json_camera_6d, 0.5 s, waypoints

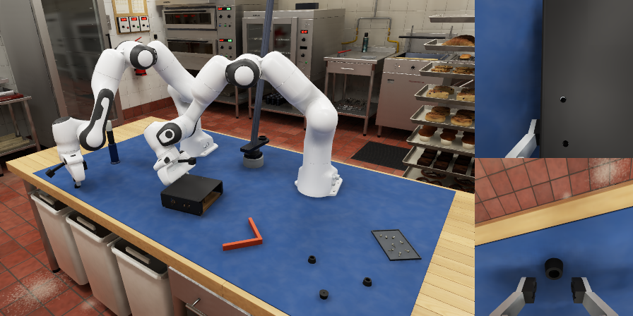R -713 100 1515, 3 91 41, -61 -31 73, 38. L -221 104 1474, 53 84 11, -42 38 -82, 17. Camera 717, -3 -91 -40
{"right": {"position": [-0.713, 0.100, 1.515], "rotation": [-0.789, 0.270, -0.551, -0.613, -0.309, 0.727], "gripper": 0.038}, "left": {"position": [-0.221, 0.104, 1.474], "rotation": [0.736, -0.387, -0.556, -0.424, 0.377, -0.823], "gripper": 0.017}}

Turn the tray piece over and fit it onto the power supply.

{"right": {"position": [-0.713, 0.100, 1.515], "rotation": [-0.790, 0.270, -0.551, -0.613, -0.309, 0.727], "gripper": 0.038}, "left": {"position": [-0.221, 0.105, 1.474], "rotation": [0.737, -0.385, -0.556, -0.424, 0.378, -0.823], "gripper": 0.030}}
